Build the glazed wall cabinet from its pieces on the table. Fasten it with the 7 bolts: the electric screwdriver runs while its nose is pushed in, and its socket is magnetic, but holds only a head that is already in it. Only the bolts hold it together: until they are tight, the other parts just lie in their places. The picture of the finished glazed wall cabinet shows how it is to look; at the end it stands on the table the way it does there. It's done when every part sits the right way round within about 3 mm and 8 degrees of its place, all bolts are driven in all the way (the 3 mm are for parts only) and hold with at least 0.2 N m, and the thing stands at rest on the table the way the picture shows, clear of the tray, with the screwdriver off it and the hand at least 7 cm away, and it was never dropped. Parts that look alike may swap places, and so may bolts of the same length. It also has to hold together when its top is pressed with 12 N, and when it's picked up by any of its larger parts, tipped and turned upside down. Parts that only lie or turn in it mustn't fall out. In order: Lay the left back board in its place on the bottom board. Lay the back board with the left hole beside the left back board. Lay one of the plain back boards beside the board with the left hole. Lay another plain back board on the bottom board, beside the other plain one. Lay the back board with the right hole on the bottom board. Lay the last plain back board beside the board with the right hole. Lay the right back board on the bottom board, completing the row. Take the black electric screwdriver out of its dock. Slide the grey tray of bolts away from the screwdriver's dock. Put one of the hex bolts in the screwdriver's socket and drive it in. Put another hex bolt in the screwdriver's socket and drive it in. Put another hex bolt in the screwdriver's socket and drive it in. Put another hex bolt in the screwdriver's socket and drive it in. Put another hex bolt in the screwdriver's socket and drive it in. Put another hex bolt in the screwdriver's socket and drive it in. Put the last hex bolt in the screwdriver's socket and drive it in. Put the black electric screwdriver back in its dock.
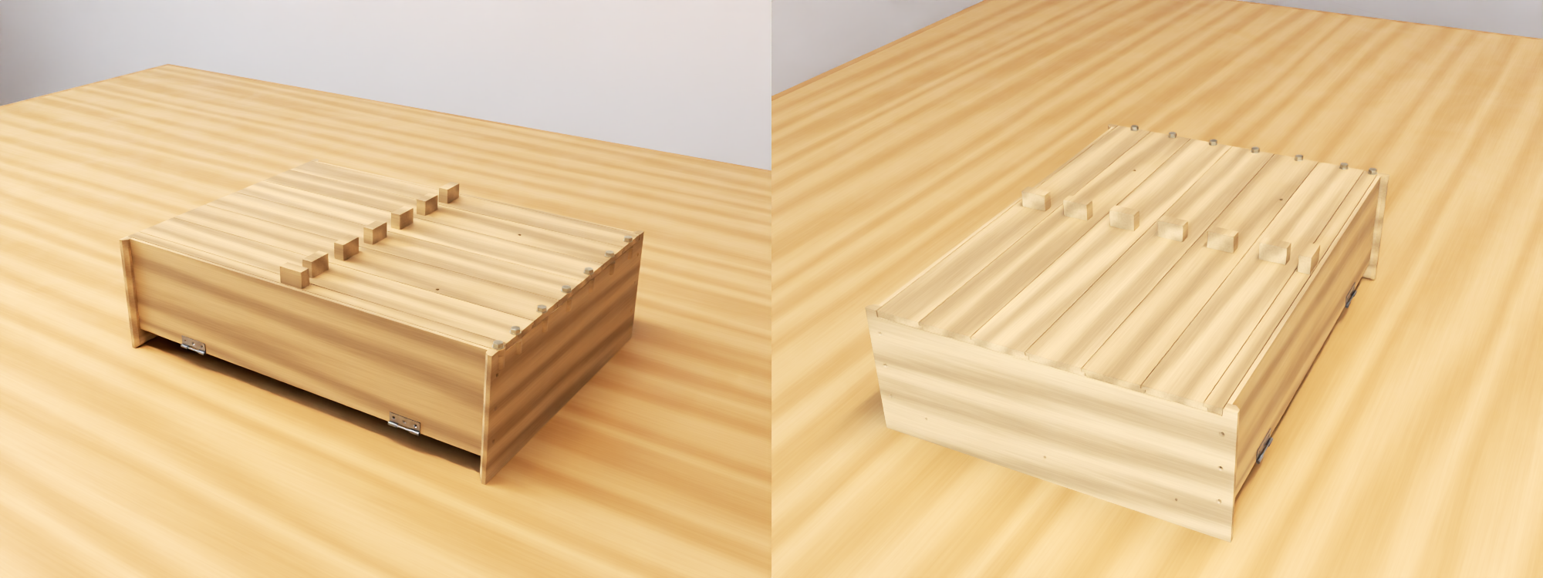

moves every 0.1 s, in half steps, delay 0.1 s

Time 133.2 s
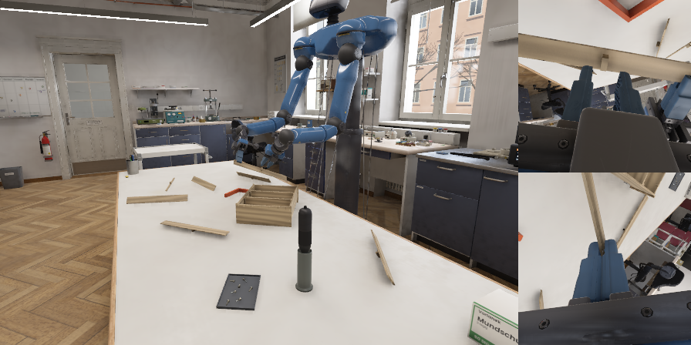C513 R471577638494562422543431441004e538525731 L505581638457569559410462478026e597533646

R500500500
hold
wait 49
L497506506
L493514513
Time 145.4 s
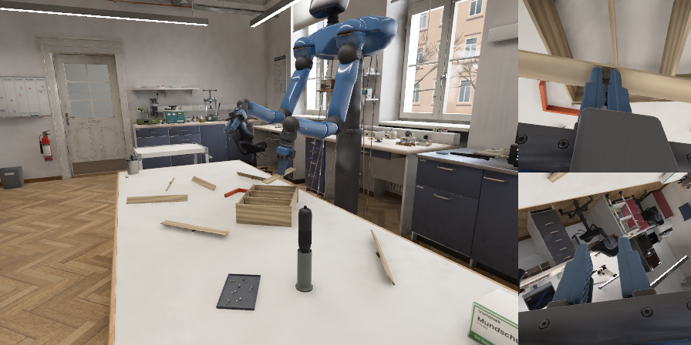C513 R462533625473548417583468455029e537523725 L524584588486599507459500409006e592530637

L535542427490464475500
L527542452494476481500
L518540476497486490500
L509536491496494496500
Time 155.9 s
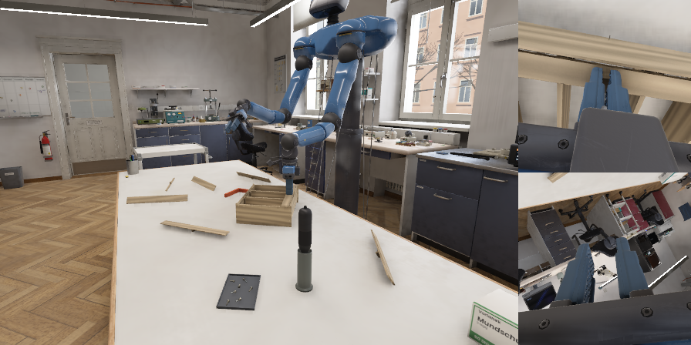C513 R462533625473548417583468455026e537523725 L531602576500600500478500402006e588527631

L504498498
L504498500
L502500500500500500515
L502500500500500500513
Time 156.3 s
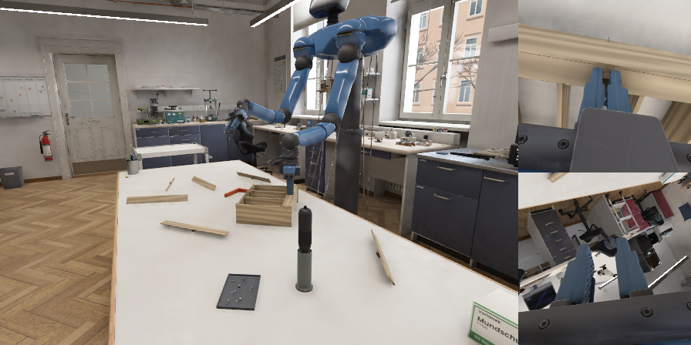C513 R462533625473548417583468455026e537523725 L532602576500600500478500402006e588527631

hold
hold
hold
hold
L500498500
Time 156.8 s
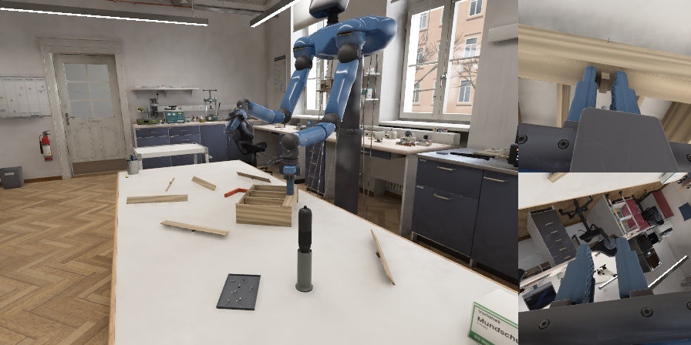C513 R462533625473548417583468455026e537523725 L532602576500600500478500402019e588527631

L500484500
L500464500
L503448492498496502500
L506440478496492504500
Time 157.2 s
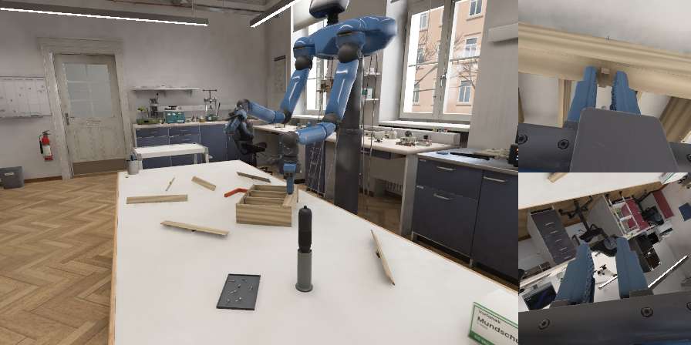C513 R462533625473548417583468455026e537523725 L532596576500600499479499402019e589528632

L514444453489486509500
L525454424481478512500
L527464408476474516500
L525468404476472516500
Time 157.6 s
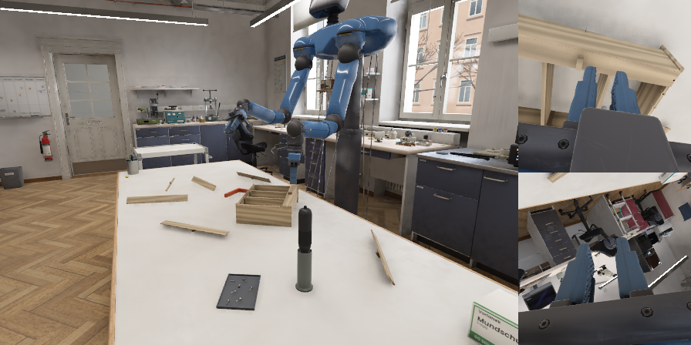C513 R462533625473548417583468455026e537523725 L536585563493599488492488401019e592528630

L525466404474472516500
L525464402474472518500
L527462402474472518500
L527462402474472516503
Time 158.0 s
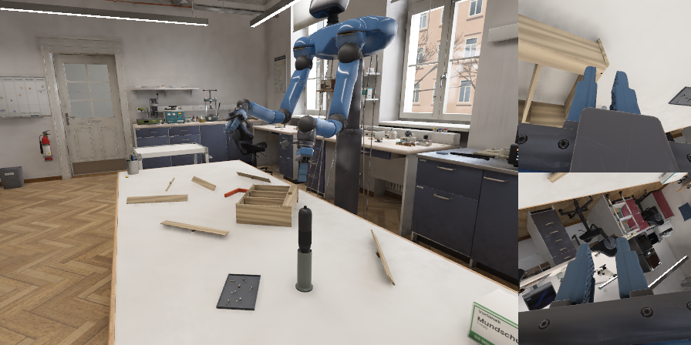C513 R462533625473548417583468455026e537523725 L541578542485594468516470406019e595528626

L527466404474472516500
L527470402474472516500
L529468402472472515496
L531466405472472517500
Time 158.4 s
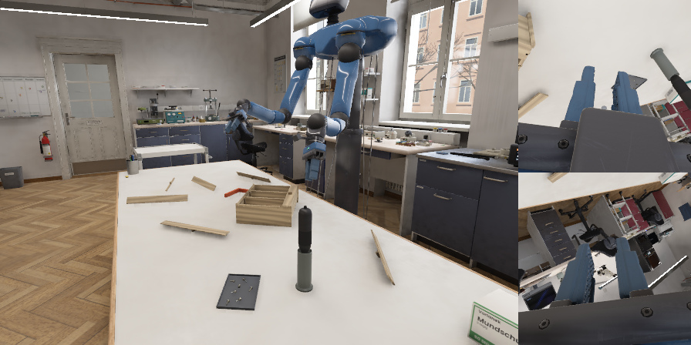C513 R462533625473548417583468455026e537523725 L547570520483584448539457419022e595525620

L531464405474472518500
L531462405476472516506
L525466422479478512500
L519476446485484509500
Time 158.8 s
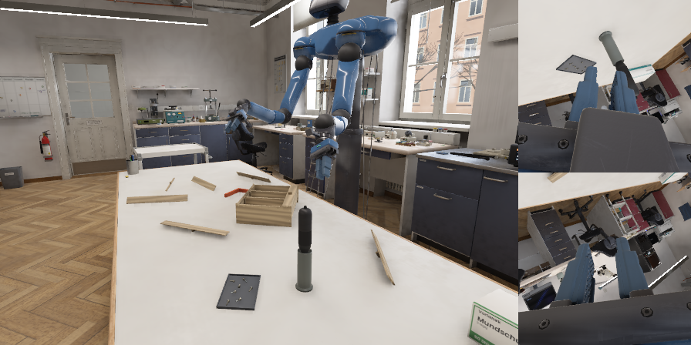C513 R462533625473548417583468455026e537523725 L554562499487570430560450438017e595521612

L511486471491490505500
L505494490
hold
hold
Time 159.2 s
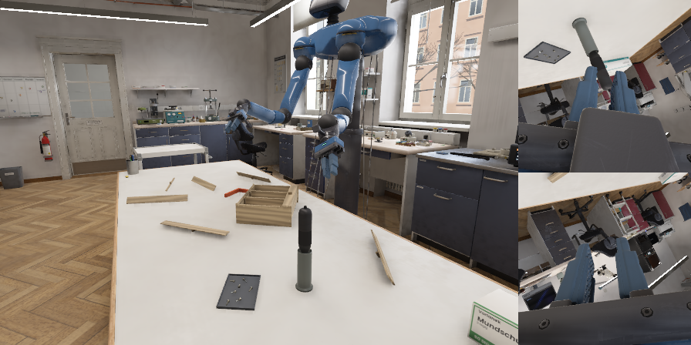C513 R462533625473548417583468455026e537523725 L556560494489566426565449444017e595520610

hold
hold
hold
hold
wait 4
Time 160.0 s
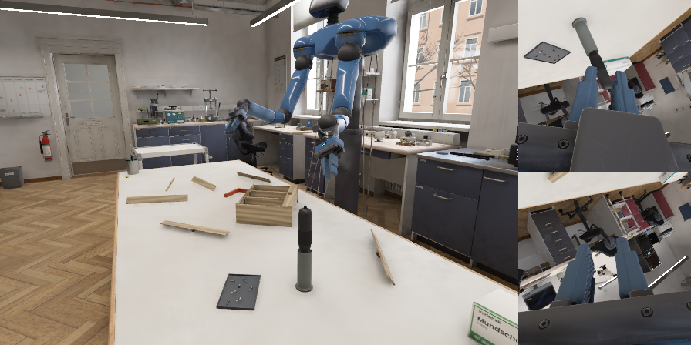C513 R462533625473548417583468455026e537523725 L556560494489566426565449444017e595520610

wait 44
B500499499
B500497492
B500493478
B501487462
L495494506498500500500 B501482449
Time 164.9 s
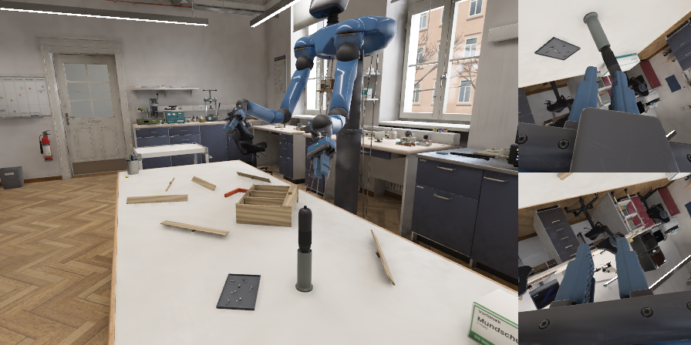C513 R456533636468549419580469449026e536523733 L541561500484567427561449440017e587520615

B500479439
B500477433
B500476433
B500478437
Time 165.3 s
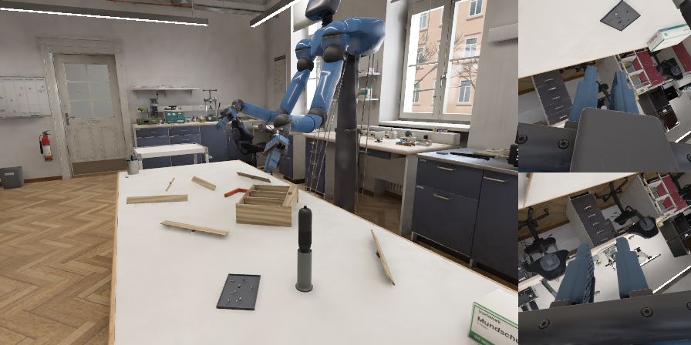C513 R439533679453548426569468435026e537523756 L496560528470566431548448429017e564520631

L506500499 B500482445
B501486457
B500490472
L501504494 B500496487
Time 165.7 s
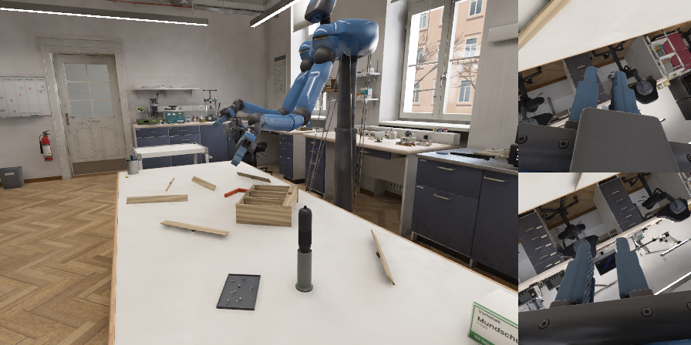C513 R434533708443548433560468426026e541523772 L470560552461566435539448424017e551520644

B502497489
B504493477
B505488461
B507484448
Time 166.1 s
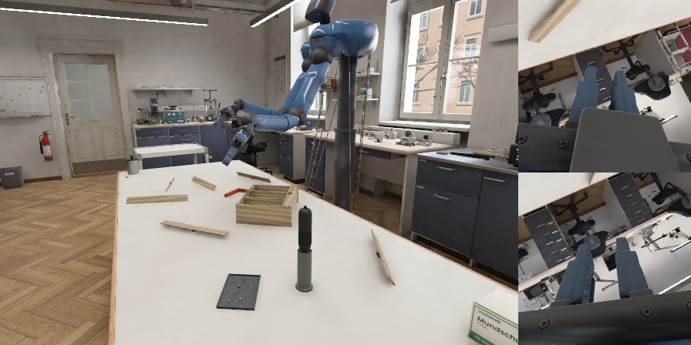C513 R431533721439549438554469422026e543523779 L456561562456566439533449421017e543520651

B509481438
B509479433
B509479433
B508480438
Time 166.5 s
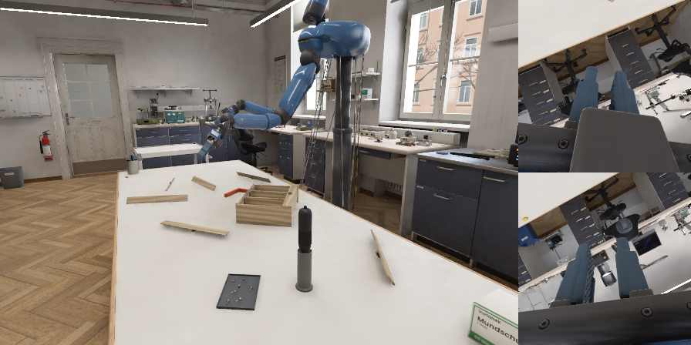C513 R428534768428548451538468413026e549523800 L421560607445566448517448416017e524520674

B507484447
B505488458
B504493473
B502497489
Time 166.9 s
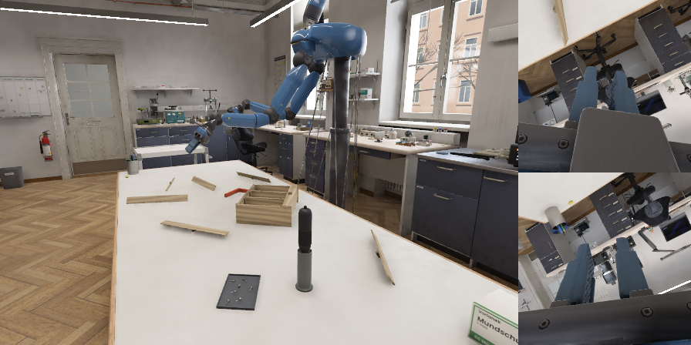C513 R432533795422548460526468409026e556523812 L405560637439566456506448415017e515520691

hold
hold
hold
hold
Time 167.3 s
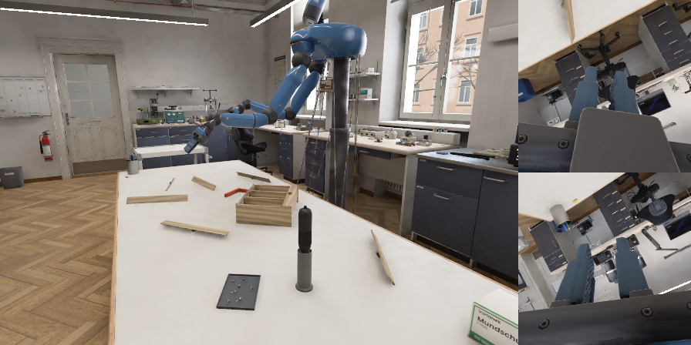C513 R432533795422549461526469409026e556523813 L404561637439566456506448414017e515520691

hold
hold
hold
hold
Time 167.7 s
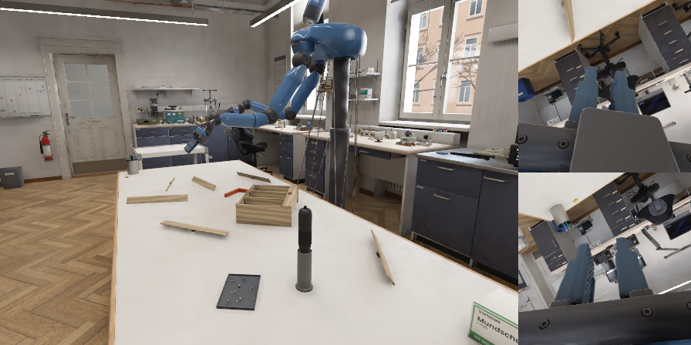C513 R432533796422548461526468409026e556523813 L404560637439566456506448415017e515520691

hold
hold
hold
hold
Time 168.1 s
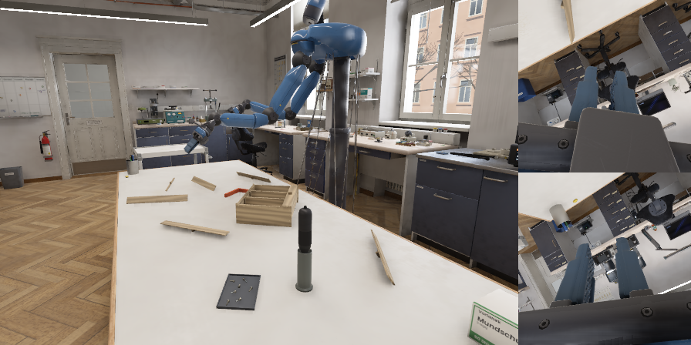C513 R432533795422548461526469409026e556523813 L404560637439566456506448415017e515520691

hold
hold
hold
hold
hold
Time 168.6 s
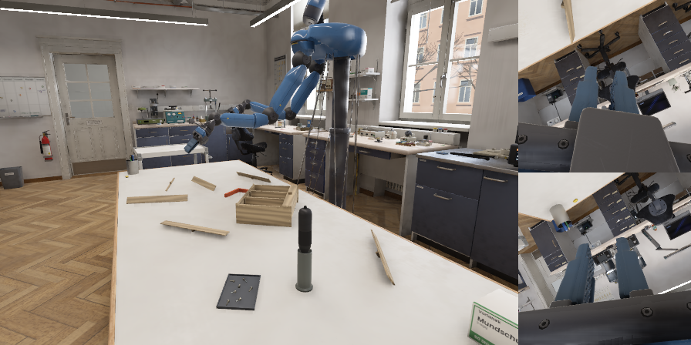C513 R432533796422548461526468409026e556523813 L404560637439566456506448415017e515520691

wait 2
R500500500 L500500500
R500508500 L500508500e500508500
R500520500e500522500 L500520500e500522500
R500532500e500534500 L500532500e500534500
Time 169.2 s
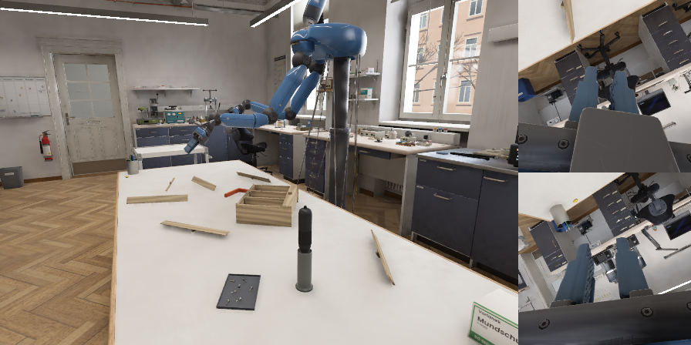C513 R432535796422548461526468409026e556525813 L404562637439566456506448415017e515522691

R500540500e500542500 L500540500e500542500
R500548500e500552500 L500548500e500552500
R500556500e500560500 L500556500e500560500
R502562500e500568500 L502562500e500570500
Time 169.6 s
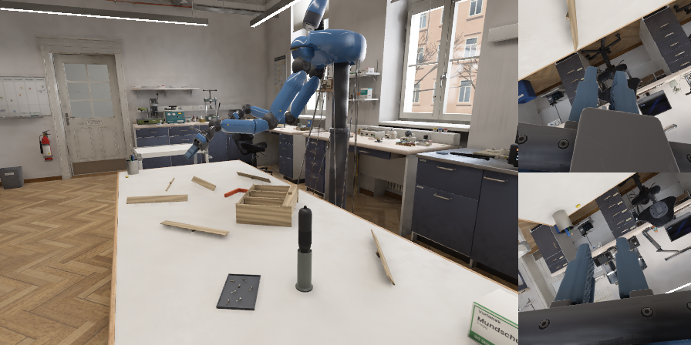C513 R432545795422548461526468409026e556535813 L404572637439566456506448415017e515532691

R502568500e498578500 L502566500e500580500
R500570500e496588500 L500570500e498590500
R500568500e492596501 L498568500e498600500
R500566500e490604501 L498566500e498608500
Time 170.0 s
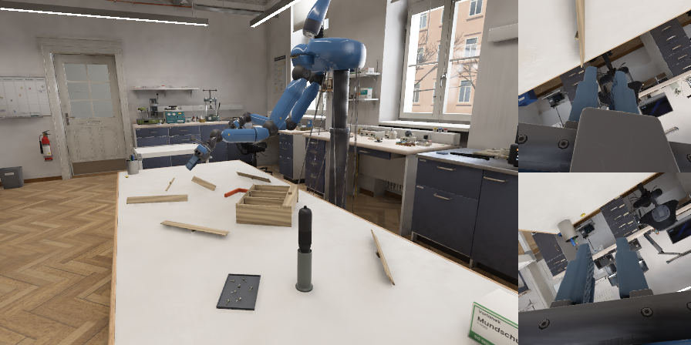C513 R432560795421548461526469409026e558545812 L404587637438565456506448415017e515542691

R500560500e488610501 L498562498e498616500
R498554500e486612501 L498556498e498618500
R500548500e486610501 L496546498e498616500
R500538500e484604502 L496538500e498610500
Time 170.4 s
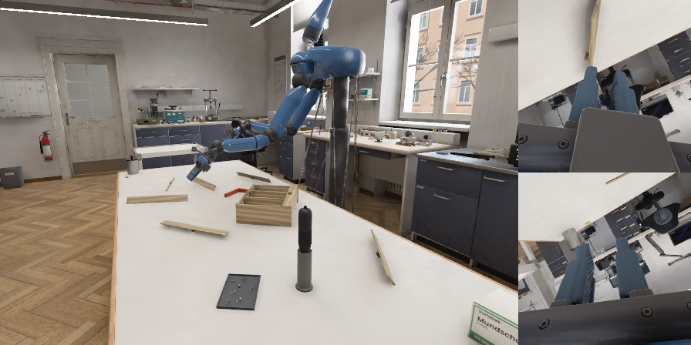C513 R432573795421548461526469409026e558556812 L405600637438565456506448415017e515552691

R498526502e484592502 L496526500e498600500
R498514502e484576502 L496514500e498584500
Re488558501 Le496564500
Re490540501 L498500498e498544500
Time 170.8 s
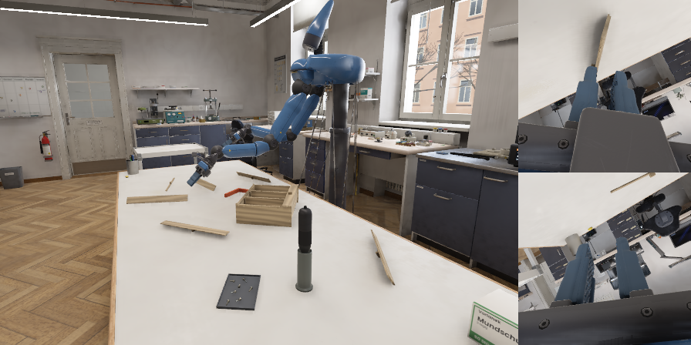C513 R432578796422548461526469409026e557565812 L404605637438565456506448415017e515562691

hold
hold
hold
hold
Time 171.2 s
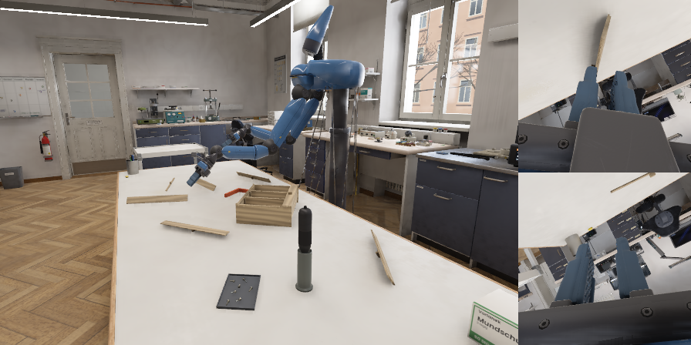C513 R432578796422548461526469409026e556568813 L404605637439566456506448415017e515565691

hold
hold
hold
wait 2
L501500494
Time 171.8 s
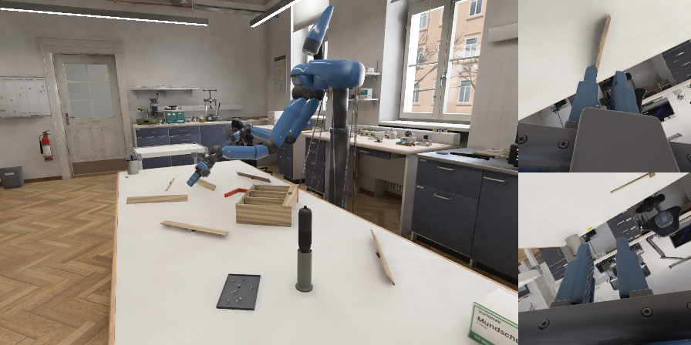C513 R432578796422548461526468409026e556568813 L404605637439566456506448415017e515565691

L500500484500498500500
L500500484
hold
hold
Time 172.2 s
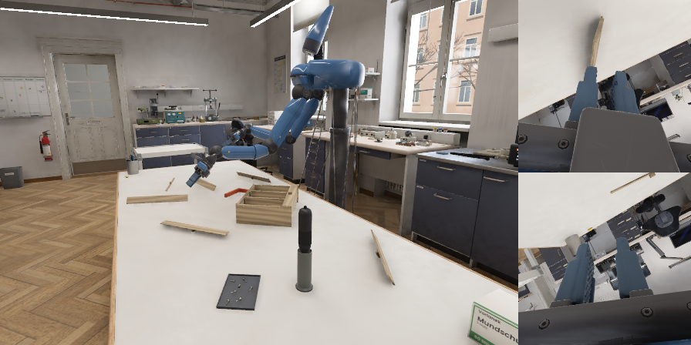C513 R432578796422548461526468409026e556568813 L404605634439566456506448415017e514564690

hold
hold
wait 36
L496512498
L493528493
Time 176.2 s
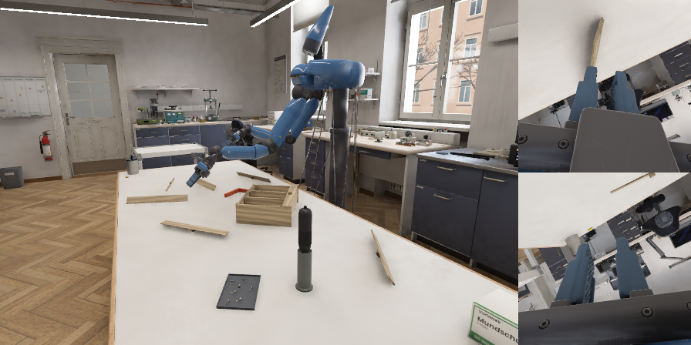C513 R432578796422548461526468409026e556568813 L404606634439566456506448415017e514564690

L489538493
L485540493
L485532493
L489522493
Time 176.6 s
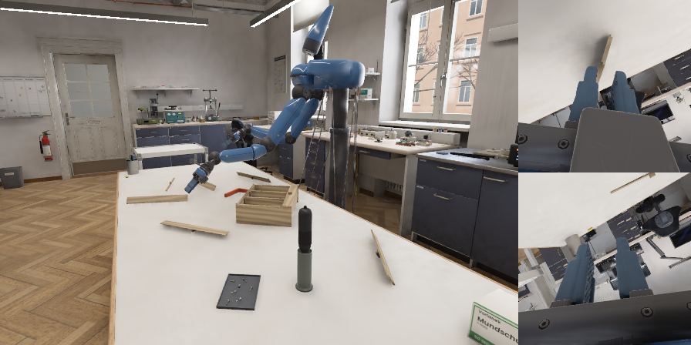C513 R432578796422548461526468409026e556568813 L400615633439566456506448415017e509560688

L491516493
L489512491
L489510491
L491508491
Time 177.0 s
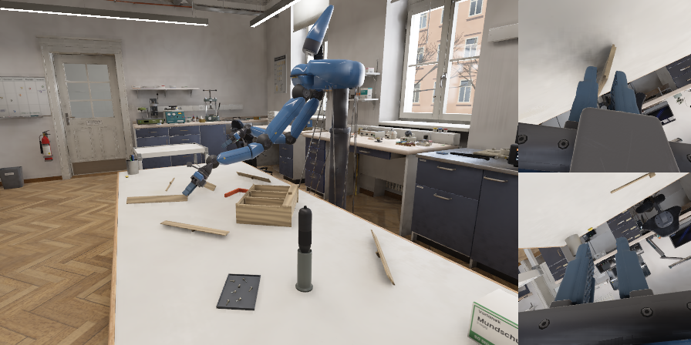C513 R432578796422548461526468409026e556568813 L398618631439566456506448415017e505556686

hold
L498500498500500500482
hold
hold
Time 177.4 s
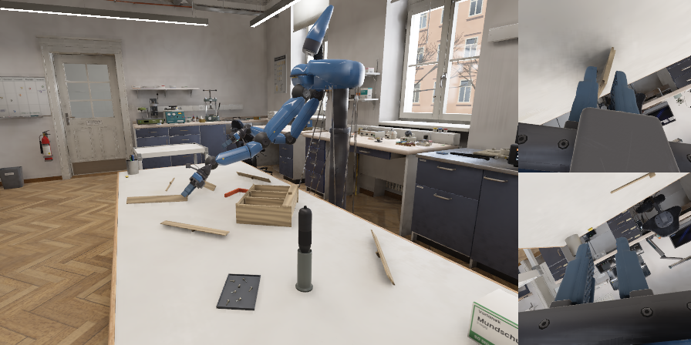C513 R432578796422548461526468409026e556568813 L397619630439566455506448415017e503554685

hold
hold
hold
L502500502
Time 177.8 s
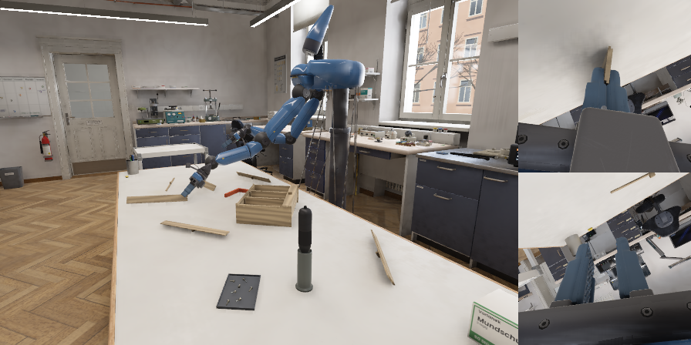C513 R432578796422548461526468409026e556568813 L397618630439566455507448415004e503554685

L502484502
L502462502500502500500
L505440515490510497500
L513428529480520494500
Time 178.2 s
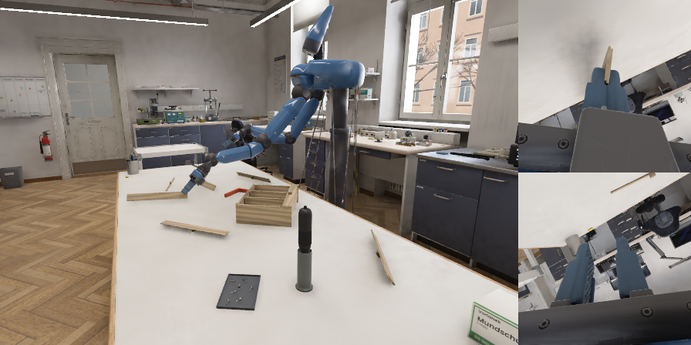C513 R432578796422549461526468409026e556568813 L398611631439565456503446416004e507558687

L520422544473528491500
L523422552469534491500
L525420557467536491500
L527416557465536489500
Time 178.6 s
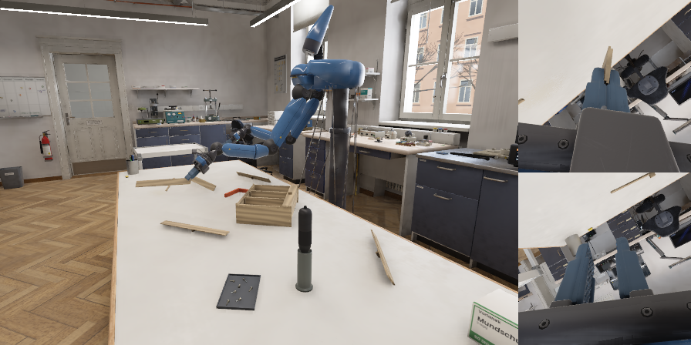C513 R432578796422548461526468409026e556568813 L403594642432560458480430432004e518567693

L527418557465536489500
L525424555467534489500
L520438544475528492500
L515456530482520494500
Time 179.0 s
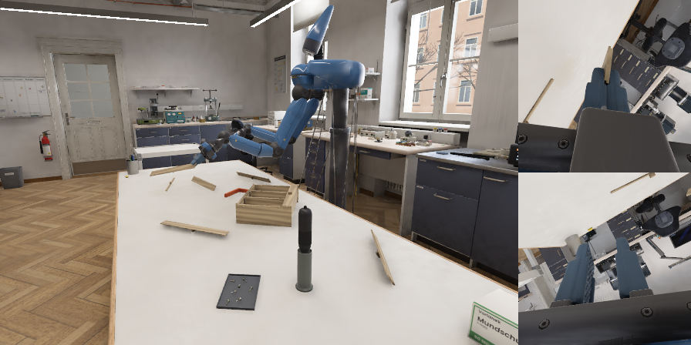C513 R432578796422548461526468409026e556568813 L409578654427556461460419457004e524571698

L507478515490512497500
L502494504496504500500
hold
hold
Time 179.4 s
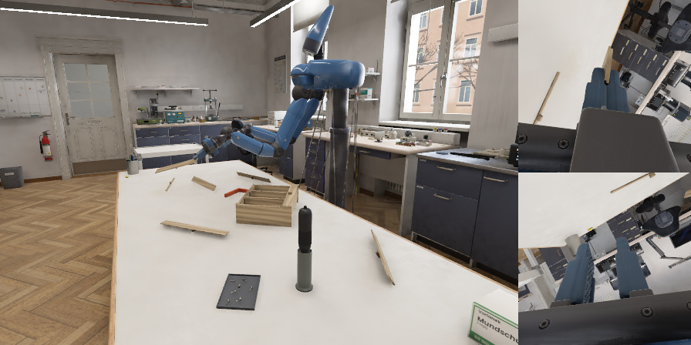C513 R432578796422548461526468409026e556568813 L410575655426556463457418463004e525572698

hold
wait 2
B498503505
B492511518
B485520534
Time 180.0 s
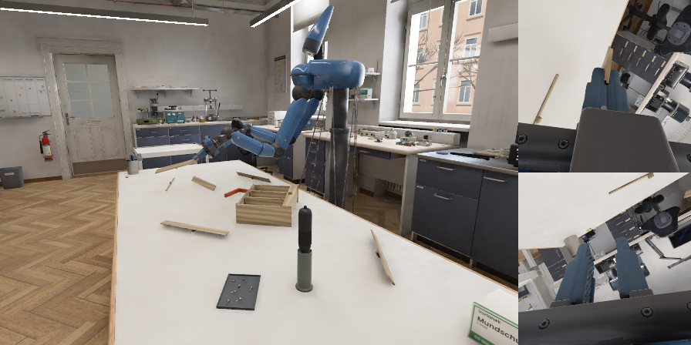C513 R431578791423548459528468410026e555568809 L412575650427555460458417463004e527572694

B480528546
B477532553
B477532554
B479528549
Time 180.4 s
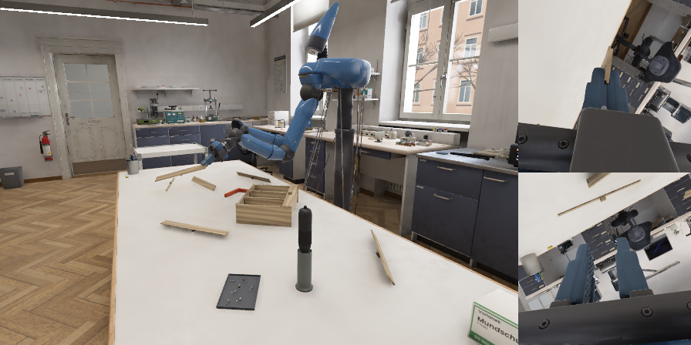C513 R432578747430549448542469415026e551568786 L434576605434556450464418456004e541572668

B484522538
B490514524
B496506512
B497507513
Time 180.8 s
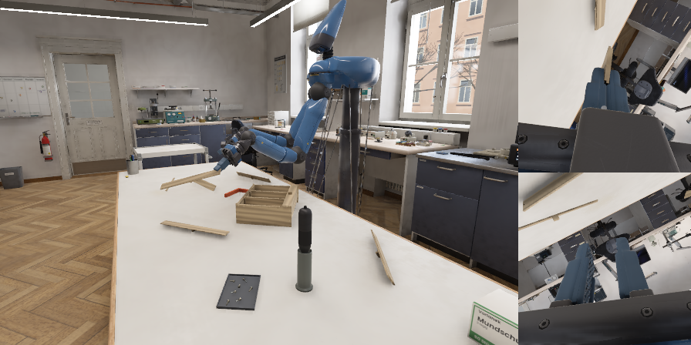C513 R436578725434549443548469418026e551568774 L450575584438556445468418453004e550572655

R498502504 B494517526
B489528540
B486534549
B485537554
